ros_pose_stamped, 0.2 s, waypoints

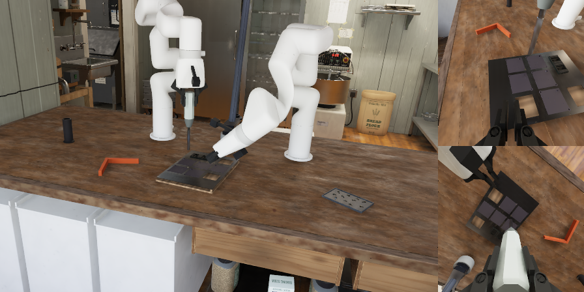R 406 -72 290, 0 1 -100, 54 -84 -1, 34. L 492 54 119, -20 -71 -68, -96 27 0, 8. Camera 1652 373 604, -91 -24 -35, -27 96 5
right_pose: {position: {x: 0.4061, y: -0.0725, z: 0.2904}, orientation: {x: -0.959, y: -0.282, z: 0.001, w: 0.003}}
right_gripper: {position: 0.0336}
left_pose: {position: {x: 0.4917, y: 0.0545, z: 0.1185}, orientation: {x: 0.554, y: -0.730, z: 0.242, w: 0.319}}
left_gripper: {position: 0.0085}

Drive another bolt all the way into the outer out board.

right_pose: {position: {x: 0.4066, y: -0.0723, z: 0.2928}, orientation: {x: -0.959, y: -0.282, z: 0.000, w: 0.003}}
right_gripper: {position: 0.0000}
left_pose: {position: {x: 0.4869, y: 0.1033, z: 0.1393}, orientation: {x: 0.569, y: -0.743, z: 0.215, w: 0.280}}
left_gripper: {position: 0.0092}
